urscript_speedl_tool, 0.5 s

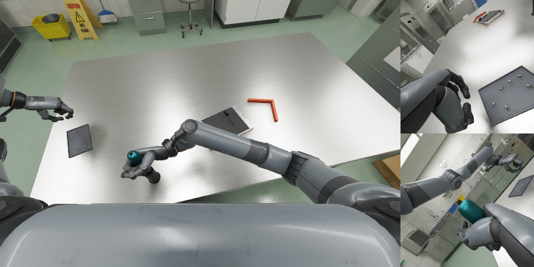R -197 429 92, -30 -1 -95, -95 0 30, 0, tips 38 58 105, 24 37 69, 6 36 69, -12 33 64. L -600 548 394, 3 100 -2, -83 1 -56, 0, tips 17 -34 107, 25 -59 109, 6 -44 75, -13 -40 67. Base. Head 0 60. Camera 612, 0 87 50, 100 0 0

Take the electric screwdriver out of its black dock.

speedl(in_tool([0.137, -0.001, -0.003, 0.00, 0.00, 0.00]), a=5) # right
rq_move(255) # right
set_thumb([0.000, 0.000, 0.000]) # right
set_index([0.000, 0.000, 0.000]) # right
set_middle([0.000, 0.000, 0.000]) # right
set_ring([0.000, 0.000, 0.000]) # right
speedl(in_tool([0.014, 0.006, 0.011, 0.05, 0.15, -0.59]), a=5) # left
rq_move(255) # left
set_thumb([0.000, 0.000, 0.000]) # left
set_index([0.000, 0.000, 0.000]) # left
set_middle([0.000, 0.000, 0.000]) # left
set_ring([0.000, 0.000, 0.000]) # left
set_base([0.000, 0.000, -0.002])
set_head([0.00, 0.00])
